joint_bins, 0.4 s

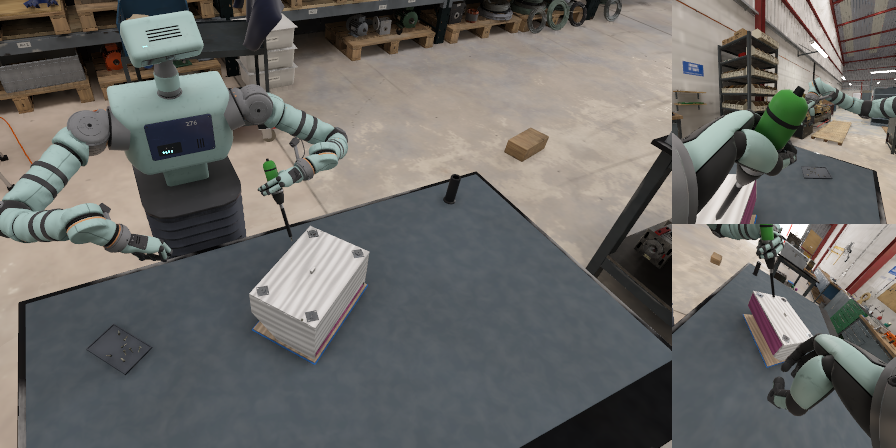R joints 60 57 -33 101 130 -95 13, 470 -151 297, -19 8 -98, 36 93 1, 4, tips 15 27 91, 15 51 92, 6 36 62. L joints 14 59 1 128 132 -58 24, 363 156 342, -24 -82 -52, -79 48 -39, 0, tips 12 -35 103, 17 -40 103, 4 -38 102. Torso joints 266. Base. Camera 1314 -112 1151, -64 34 -69, 42 90 5

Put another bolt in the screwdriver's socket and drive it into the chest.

128 128 128 128 128 128 128 14 128 128 128 128 128 128 128 128 128 92 150 167 111 157 133 170 0 128 128 128 128 128 128 128 128 128 129 128 128 128
